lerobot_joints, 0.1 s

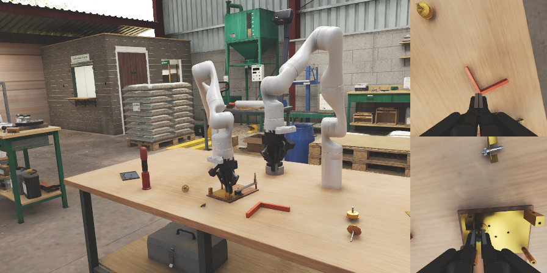R joints 27 48 -19 88 15 48 -62, 451 10 809, -6 3 -100, -19 -98 -2, 7. L joints -8 25 -25 101 12 57 87, 475 251 950, 0 0 -100, 94 -34 0, 0. Camera 1568 829 1297, -75 -63 -18, -64 77 -5
{"right_j1.pos": 27.4, "right_j2.pos": 48.0, "right_j3.pos": -19.5, "right_j4.pos": 88.2, "right_j5.pos": 14.7, "right_j6.pos": 47.7, "right_j7.pos": -61.9, "right_grip.pos": 9, "left_j1.pos": -7.7, "left_j2.pos": 24.9, "left_j3.pos": -25.4, "left_j4.pos": 100.8, "left_j5.pos": 12.3, "left_j6.pos": 56.9, "left_j7.pos": 87.5, "left_grip.pos": 0}

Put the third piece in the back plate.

{"right_j1.pos": 27.4, "right_j2.pos": 48.1, "right_j3.pos": -19.4, "right_j4.pos": 88.3, "right_j5.pos": 14.8, "right_j6.pos": 47.5, "right_j7.pos": -61.9, "right_grip.pos": 26, "left_j1.pos": -7.7, "left_j2.pos": 24.9, "left_j3.pos": -25.4, "left_j4.pos": 100.8, "left_j5.pos": 12.3, "left_j6.pos": 56.9, "left_j7.pos": 87.5, "left_grip.pos": 1}
